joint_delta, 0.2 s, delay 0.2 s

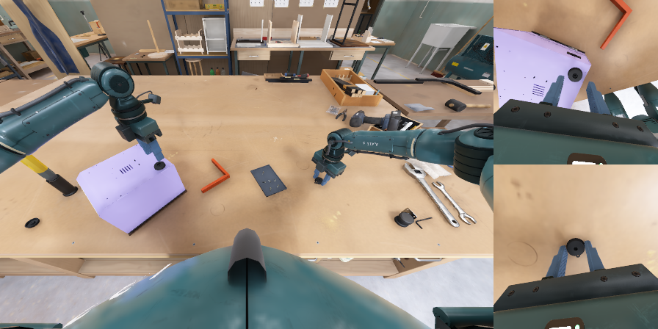R joints 86 38 -120 66 -79 59 87, 546 -307 15, 0 0 -100, -87 -49 0, 34. L joints 75 52 -65 96 83 -103 9, 483 285 218, 0 -1 -100, -53 -85 1, 44. Torso joints 386. Base. Head 0 46. Camera 110 0 555, 69 0 -72, 0 -100 0

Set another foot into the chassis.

R517509501517499512506495 L502501502503503496502500 B500500500 E500499
